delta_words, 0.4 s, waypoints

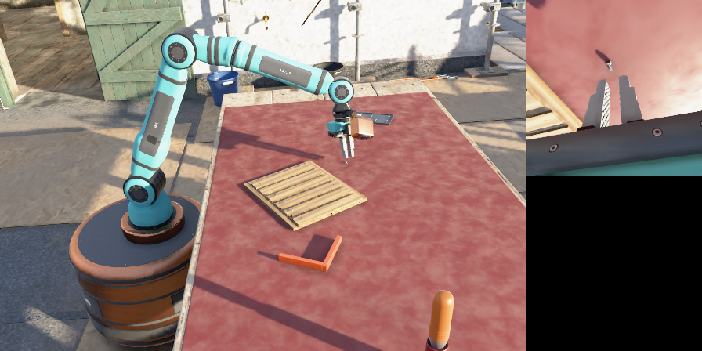R 232 791 1504, 8 98 -20, 91 1 41, 13. Base. Camera 832, -4 49 87, 100 8 0

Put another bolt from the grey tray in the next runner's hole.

R left 8 down 8 away 11 tipnear 24 tipright 11 close 2 B500500500
